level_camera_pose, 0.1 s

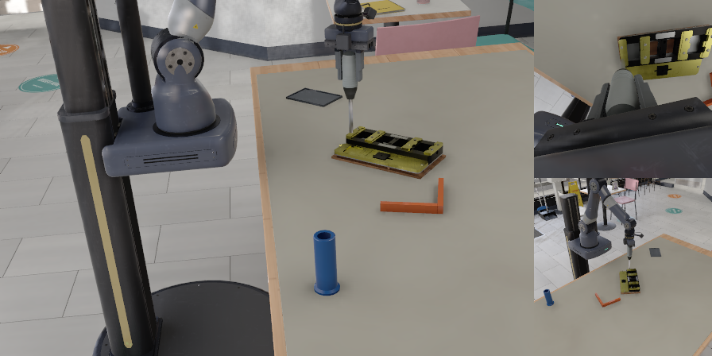R 161 566 1685, -1 100 0, 89 0 -46, 38. Base. Camera 763, -4 44 90, 100 8 0
R540642671499600500589500454038 B500500500

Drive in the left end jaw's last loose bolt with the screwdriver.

R540643671500600500589500454000
